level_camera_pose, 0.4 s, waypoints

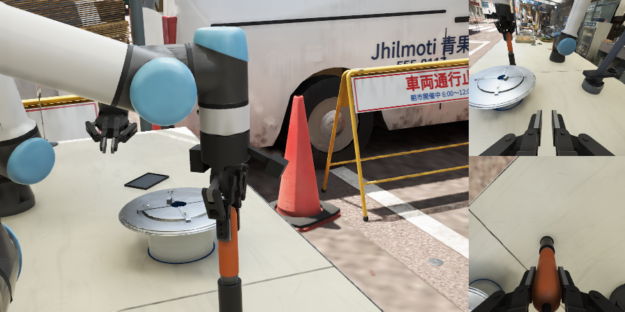R -23 362 817, 0 100 0, -37 -1 -93, 32. L -317 369 1316, 5 42 -91, -99 -9 -10, 14. Camera 557, -1 30 95, 100 4 0
R494591454500600500463499407032 L421592579505542409401491490014

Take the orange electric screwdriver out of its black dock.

R495587454500600500463500407022
